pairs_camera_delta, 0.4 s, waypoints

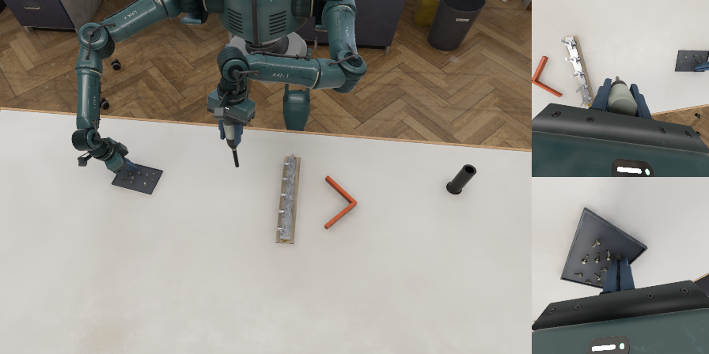R -458 -35 1225, 30 35 89, -51 -73 46, 3. L -93 -106 944, -9 69 71, -88 -39 27, 32. Base. Camera 1035, -3 -52 -86

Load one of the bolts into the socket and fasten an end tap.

R: position x=+2 y=-6 z=-10 rotation rx=-0.4 ry=-0.5 rz=+0.3 grip=-3 | L: position x=+0 y=-1 z=-1 rotation rx=-0.5 ry=-0.1 rz=+0.1 grip=-32
